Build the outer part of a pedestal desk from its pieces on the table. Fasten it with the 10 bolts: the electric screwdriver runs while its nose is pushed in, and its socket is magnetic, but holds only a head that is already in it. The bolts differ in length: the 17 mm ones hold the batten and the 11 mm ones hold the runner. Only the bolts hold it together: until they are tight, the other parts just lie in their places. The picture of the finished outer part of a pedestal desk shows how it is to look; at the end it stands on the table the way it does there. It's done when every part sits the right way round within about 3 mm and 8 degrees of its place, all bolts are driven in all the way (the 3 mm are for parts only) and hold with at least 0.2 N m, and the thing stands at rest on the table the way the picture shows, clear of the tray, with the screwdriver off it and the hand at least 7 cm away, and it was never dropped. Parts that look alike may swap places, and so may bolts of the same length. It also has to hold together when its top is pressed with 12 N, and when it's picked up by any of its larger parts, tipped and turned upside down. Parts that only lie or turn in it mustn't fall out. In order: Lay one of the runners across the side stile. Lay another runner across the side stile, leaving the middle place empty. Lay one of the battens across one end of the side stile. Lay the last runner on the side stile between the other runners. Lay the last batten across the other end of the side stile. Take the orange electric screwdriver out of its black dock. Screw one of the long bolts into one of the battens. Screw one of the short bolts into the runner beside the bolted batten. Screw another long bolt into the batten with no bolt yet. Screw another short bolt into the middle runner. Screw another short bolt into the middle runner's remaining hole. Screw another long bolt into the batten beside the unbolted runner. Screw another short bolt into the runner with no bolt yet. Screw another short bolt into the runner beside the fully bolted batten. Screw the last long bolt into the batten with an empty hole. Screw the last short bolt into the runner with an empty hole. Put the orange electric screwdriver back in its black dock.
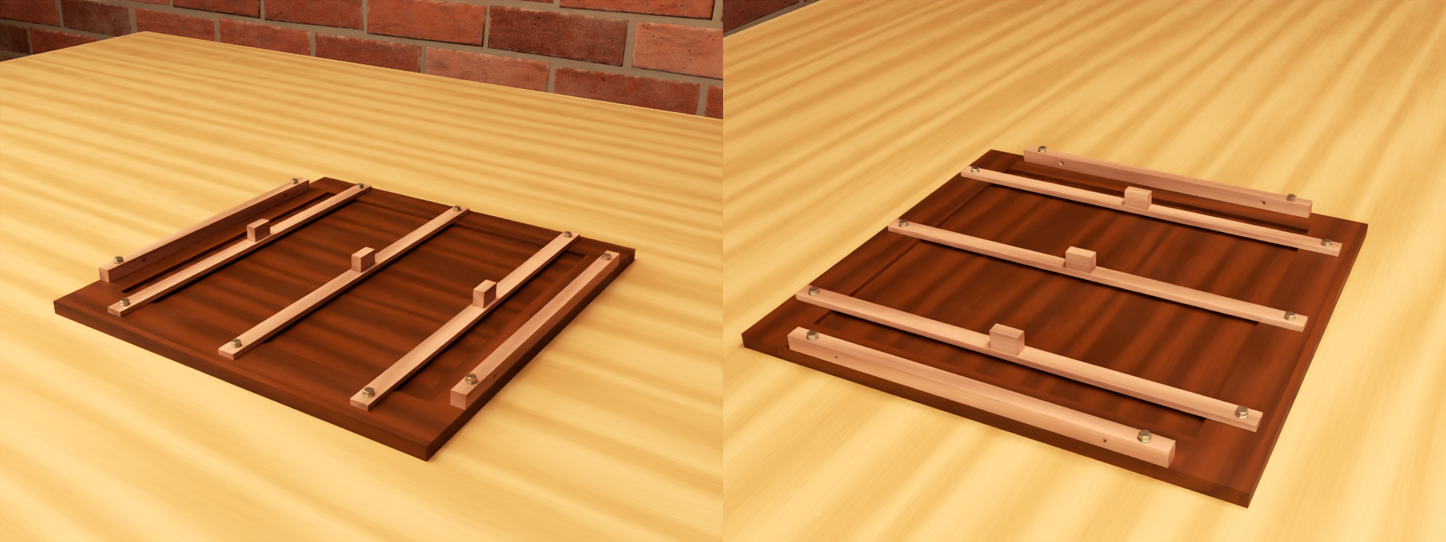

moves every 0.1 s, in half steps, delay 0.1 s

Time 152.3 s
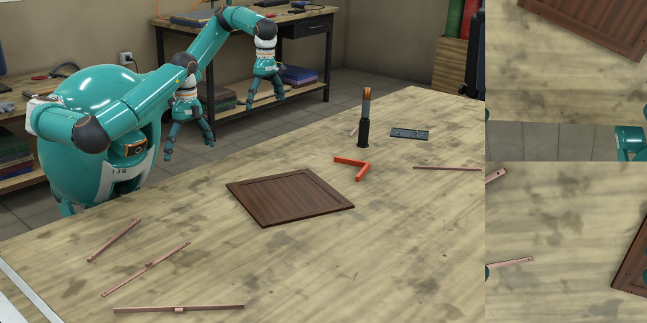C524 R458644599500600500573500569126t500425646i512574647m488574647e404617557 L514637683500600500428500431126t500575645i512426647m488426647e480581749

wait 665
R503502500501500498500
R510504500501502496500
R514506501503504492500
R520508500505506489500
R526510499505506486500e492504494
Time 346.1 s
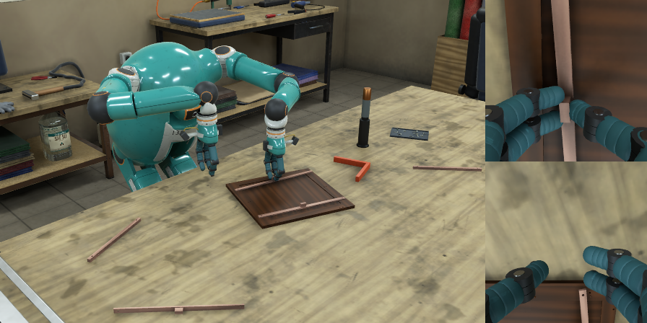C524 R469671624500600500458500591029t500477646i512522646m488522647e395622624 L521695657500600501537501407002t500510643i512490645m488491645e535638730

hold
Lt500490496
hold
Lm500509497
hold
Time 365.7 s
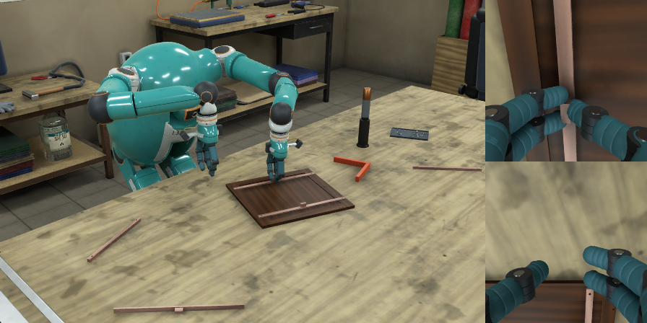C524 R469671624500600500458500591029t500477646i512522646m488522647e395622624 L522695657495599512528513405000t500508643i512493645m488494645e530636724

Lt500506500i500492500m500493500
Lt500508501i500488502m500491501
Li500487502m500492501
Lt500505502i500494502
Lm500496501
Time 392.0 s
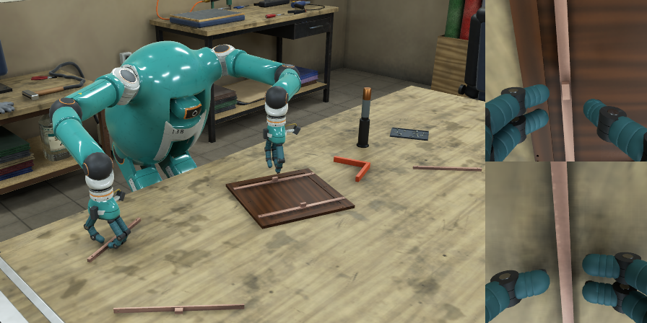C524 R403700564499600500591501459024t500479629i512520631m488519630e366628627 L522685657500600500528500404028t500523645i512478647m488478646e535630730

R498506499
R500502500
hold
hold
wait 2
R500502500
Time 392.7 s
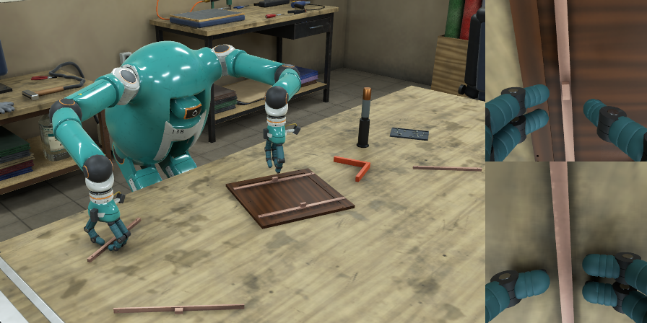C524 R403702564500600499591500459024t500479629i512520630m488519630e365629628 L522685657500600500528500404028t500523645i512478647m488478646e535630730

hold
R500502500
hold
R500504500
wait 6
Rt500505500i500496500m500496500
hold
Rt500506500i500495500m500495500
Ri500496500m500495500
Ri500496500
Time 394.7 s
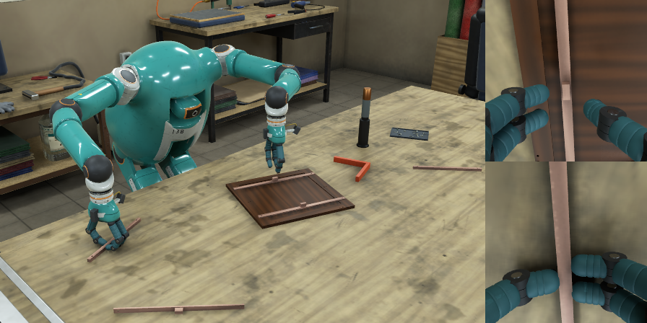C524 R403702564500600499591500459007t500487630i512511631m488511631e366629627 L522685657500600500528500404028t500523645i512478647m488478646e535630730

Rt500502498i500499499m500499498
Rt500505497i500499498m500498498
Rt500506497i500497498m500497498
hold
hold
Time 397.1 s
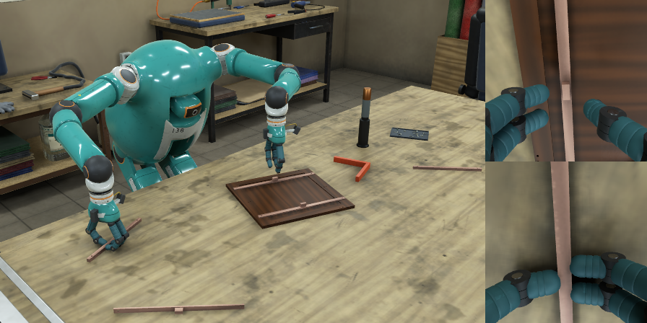C524 R403702564500600499591500459005t500488629i512510630m488510630e365630628 L522685657500600500528500404028t500523645i512478647m488478646e535630730

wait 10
R500496500
R498486499 L502498501
R502468501500496500500 L503498502
R507450510500490500500i500496498 L504498505
R519446519500474500500 L504498505
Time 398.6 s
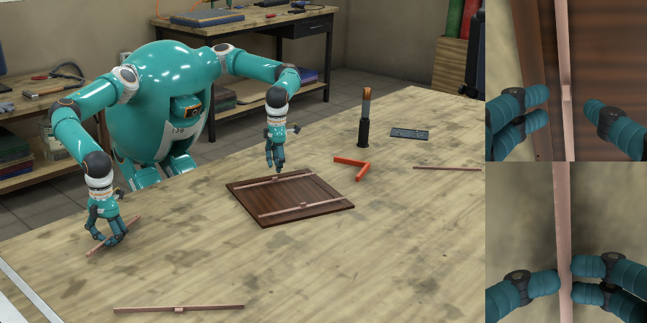C524 R403698564500600499592500461005t500488629i512511630m488510630e365629628 L522684657500600500528500404028t500523645i512478647m488478646e535630730

R532458531500454500500 L505496506
R542474538502442501500 L504496508
R543484539502438501500 L506496509
R543490539501436498500 L507494510
R541492539501436498500 L506494512
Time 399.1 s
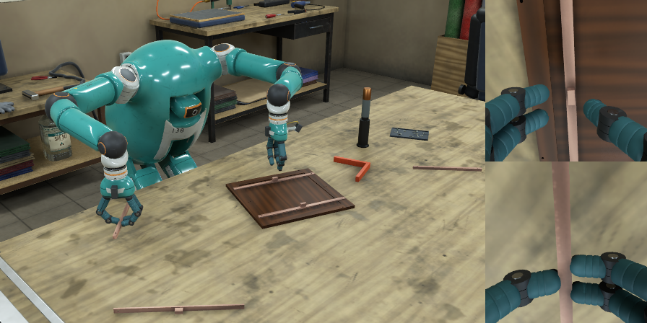C524 R413689573499600499600501508005t500488629i512510630m488510630e363624629 L524683659500600500528500404028t500523645i512478647m488478646e537629732

R537492537500436500500 L508494513
R539490535500436500500 L511492513
R540492537503438500500 L511492515
R543492539503438500500 L513492517
R544492542500436500500 L511492518
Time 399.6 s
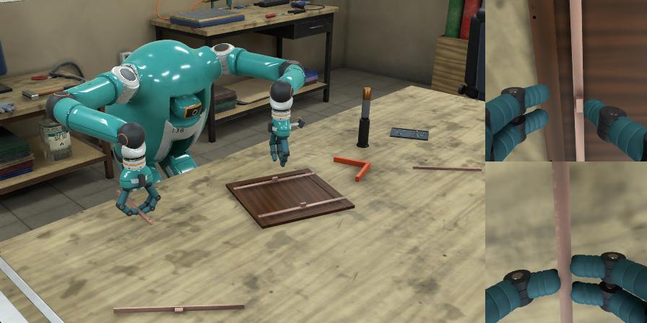C524 R423687584500600500578500563005t500488629i512510630m488510630e363624628 L526681663500600500528500404028t500523645i512478647m488478646e540628735

R544492542500436500500 L510490520
R544490542500438500500 L512490521
R545490540500436500500 L515490523
R542490538500436500500e522498494 L516490526
R542490538501438498500 L517490525
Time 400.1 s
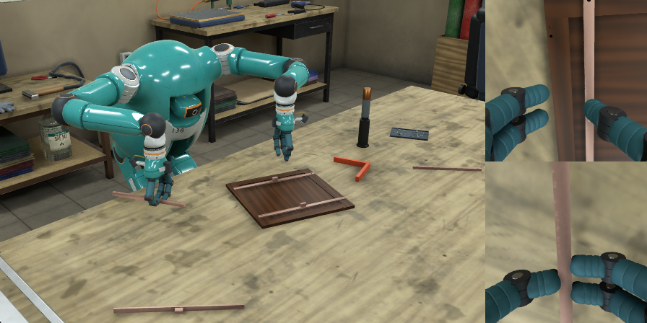C524 R436684595500600499527500596005t500488629i512510630m488510630e368625627 L530679669500600500528500404028t500523645i512478647m488478646e544627741

R541490539501438498500 L515492523
R541492539500436500500 L515492523
R541494539500436500500 L515492523
R539494541500438500500 L515490523
R541494542500436500500 L515490523
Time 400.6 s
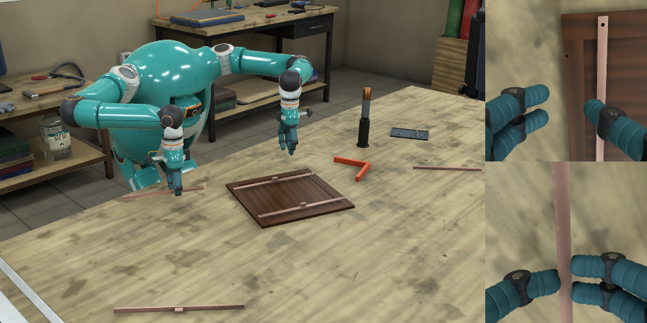C524 R447682606501600500467500595005t500488629i512510630m488510630e374626625 L534676675500600500528500404028t500523645i512478647m488478646e548626747

R542496538500436500500 L514490522
R542500538500438500500 L514492522
R542500538500438500500 L514492522
R542500541500436500500 L515494523
R541502542500436500500 L517496525
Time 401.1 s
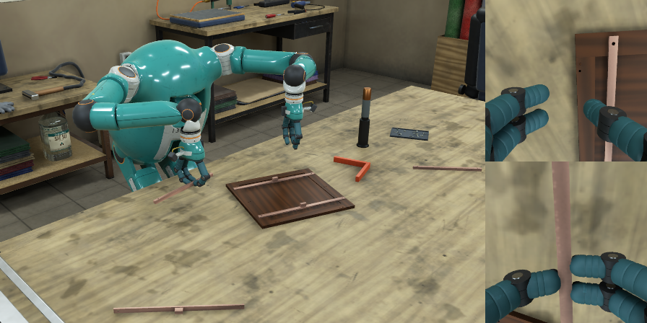C524 R459681616500600500419500559005t500488629i512510630m488510630e383628624 L538674681500600500528500404028t500523645i512478647m488478646e551625754

R541502542500436500500 L518496523
R541504542500436500500e542504501 L518496523
R541506542500438500500 L515496523
R542504541500438500500 L515496523
R541504539500436500500 L518498523
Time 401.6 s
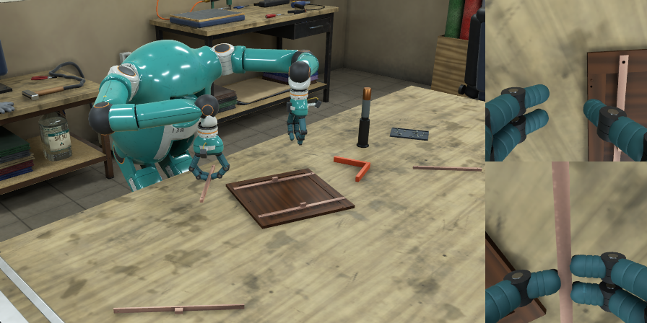C524 R470682628500600500400500502005t500488629i512510630m488510630e395631624 L543673688500600500528500404028t500523645i512478647m488478646e553624760

R541504539500436500500 L518496523
R539504541500436500500 L515496523
R542504541500438500500 L514496525
R542504541501438498500 L514498525
R541508542501436498500 L512498524
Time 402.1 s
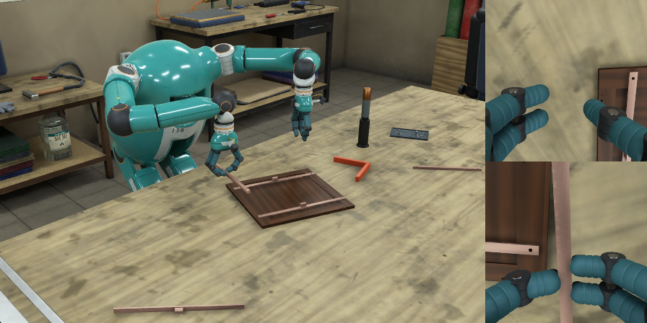C524 R482683639499600500417500445005t500488629i512510630m488510630e408633626 L547672695500600500528500404028t500523645i512478647m488478646e555623767

R539508541500436500500 L512498521
R542504538500438500500 L513498517
R542502538500438500500 L511500515
R541502542498436499500 L508500516
R541504542498436499500 L507500515
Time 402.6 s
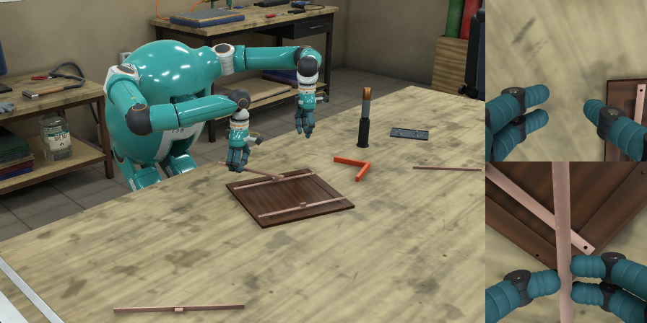C524 R493684650499600500463500407005t500488629i512510630m488510630e421634630 L550671700500600500528500404028t500523645i512478647m488478646e556623773

R542506541501436498500 L508500513
R543508539500436500500 L509500511
R540512537500438500500 L507500507
R535518533500446500500 L504498505
R528528526500458500500 L502498504
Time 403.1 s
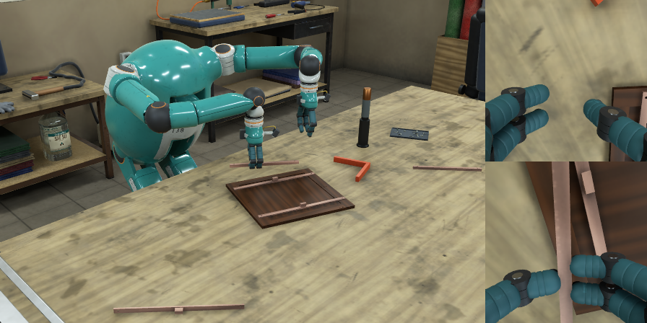C524 R505687660499600500522500402005t500488629i512510630m488510630e433634636 L552671703500600500528500404028t500523645i512478647m488478646e557623776

R520532517501472498500 L502500504
R507528507 L502500504
R502520501
R500508500 L502500501
hold
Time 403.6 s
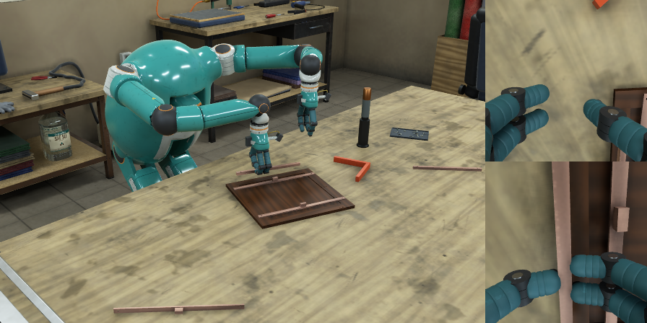C524 R508694663500600500538500407005t500488629i512510630m488510630e438638639 L553671703500600500528500404028t500523645i512478647m488478646e557622777

hold
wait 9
Rt500503499
hold
hold
hold
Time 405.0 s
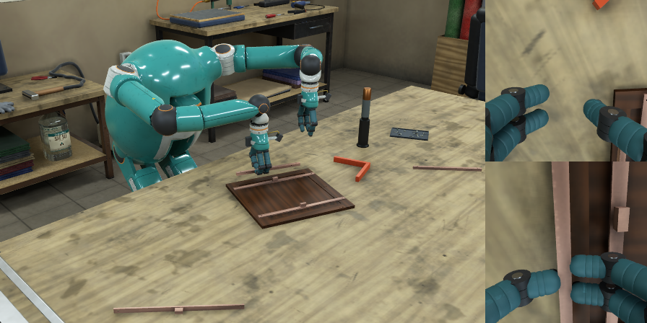C524 R508694663500600500537500407005t500488629i512510630m488510630e437638639 L553671704500600500528500404028t500523645i512478647m488478646e557622777

Rt500504498
Rm500497499
hold
hold
Ri500495497m500496498
hold
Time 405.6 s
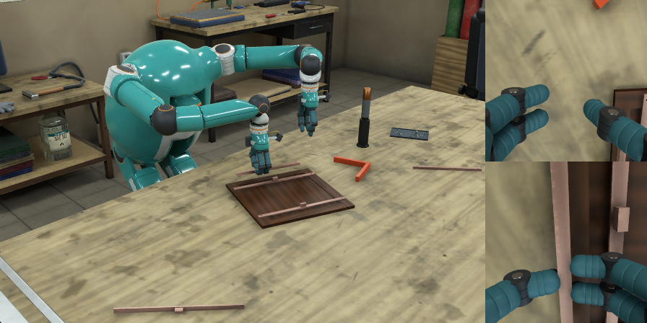C524 R508694663500600500537500407006t500488629i512510630m488510631e437638639 L553671704500600500528500404028t500523645i512478647m488478646e557622777

hold
Ri500496498
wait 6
Rt500505498
hold
hold
hold
hold
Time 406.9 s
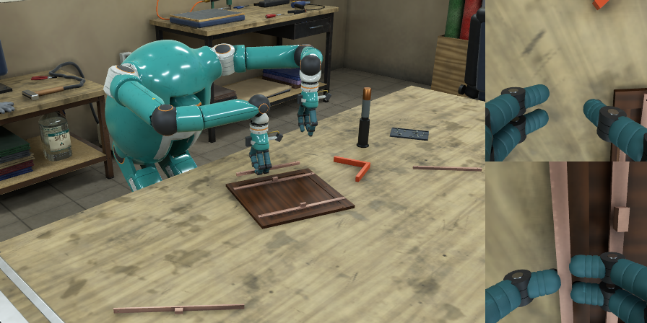C524 R508694663500600500537500407005t500488630i512510630m488510631e437638639 L553671704500600500528500404028t500523645i512478647m488478646e557622777

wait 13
Rt500505497
hold
hold
Rm500495498
hold
hold
hold
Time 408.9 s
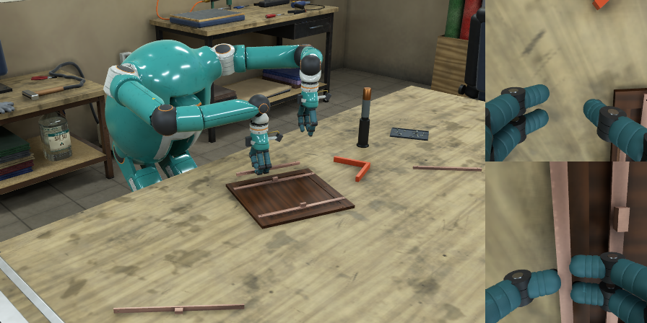C524 R508694663500600500537500407005t500488629i512510630m488510631e437638639 L553671704500600500528500404028t500523645i512478647m488478646e557622777

hold
Ri500496499
hold
hold
Ri500496498
hold
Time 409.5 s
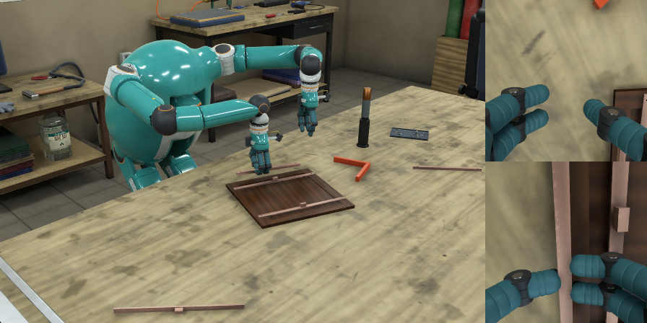C524 R508694663500600500537500407005t500488629i512510631m488510631e437638639 L553671704500600500528500404028t500523645i512478647m488478646e557622777

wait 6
Ri500495497
hold
hold
hold
Ri500496498
hold
R500504500
R500510500
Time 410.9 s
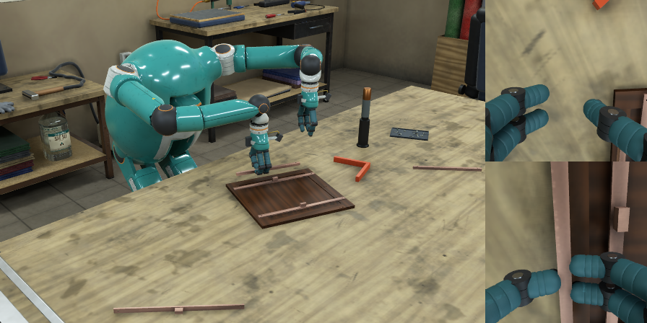C524 R508694663500600500537500407005t500488629i512510630m488510631e437638639 L553671704500600500528500404028t500523645i512478647m488478646e557622777

R499518502499500502500
R499524504
R499522504
R500518503
R502512501t500504498
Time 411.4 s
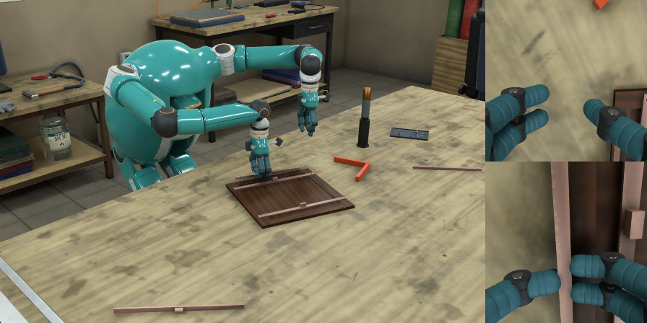C524 R508698664499600499537500407005t500488629i512510630m488510631e438640640 L553671704500600500528500404028t500523645i512478647m488478646e557622777

R502508501
R500508500m500496498 L500500500
R500508500
hold
hold
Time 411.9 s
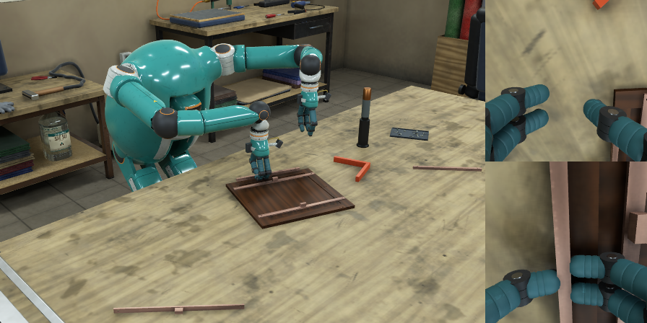C524 R508700664500600499537499407005t500487629i512510630m488509630e438641640 L553671704500600500528500404028t500523645i512478647m488478646e557622777

hold
hold
hold
R500504500
hold
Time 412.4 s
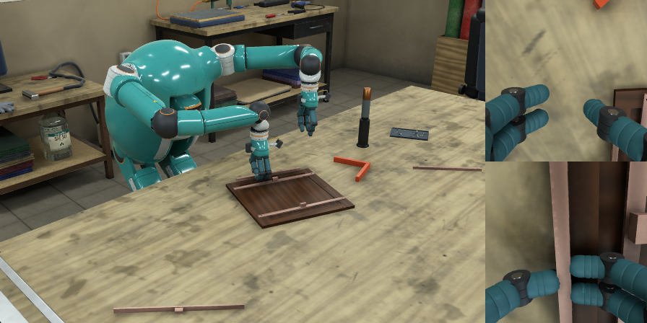C524 R508700664500600499537499407005t500487629i512510630m488509630e438641640 L553671704500600500528500404028t500523645i512478647m488478646e557622777

R502504501t500505498
hold
R502502501
hold
R499502502
R497504500
R496504499
